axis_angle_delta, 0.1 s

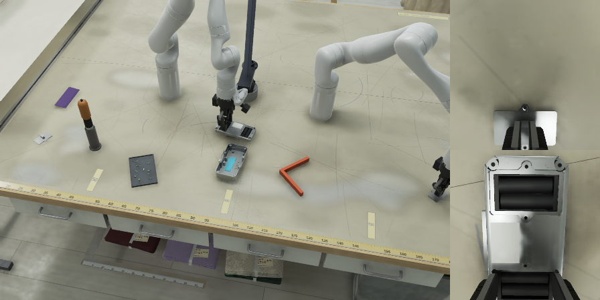R 232 -38 42, 0 0 -100, 98 -19 0, 54. L 415 770 31, 0 0 -100, 75 -67 0, 7. Camera 1592 259 1328, -68 -15 -72, -21 98 -1

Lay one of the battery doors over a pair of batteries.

right position: 0.2 0.0 1.7; rotation: 0.12 -0.07 0.99 0.3
left position: 0.0 -0.2 1.7; rotation: 0.03 -0.03 -1.00 0.5; gripper: 0.0
